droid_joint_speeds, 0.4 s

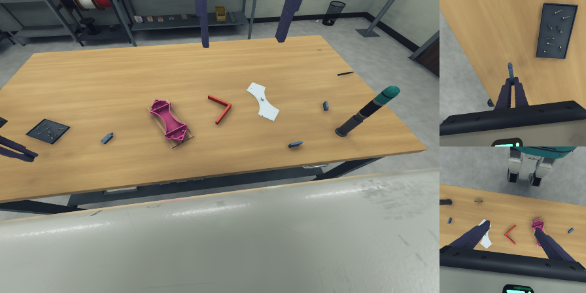R joints 114 21 -75 83 -69 115 -111, 432 -89 409, 0 0 -100, 0 100 0, 128. L joints 73 71 -81 56 -91 82 60, 441 628 73, -1 0 -100, 97 -24 -1, 10. Torso joints 346. Base. Head -7 60. Camera 136 -8 537, 49 -6 -87, -12 -99 0

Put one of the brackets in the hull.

[0.00, -0.10, 0.00, -0.10, -0.02, 0.00, -0.08, 0.00, -0.05, 0.15, 0.01, 0.10, 0.03, -0.04, 0.02, 1.00, 0.000, 0.117, 0.002, 0.127, 0.00, 0.00]
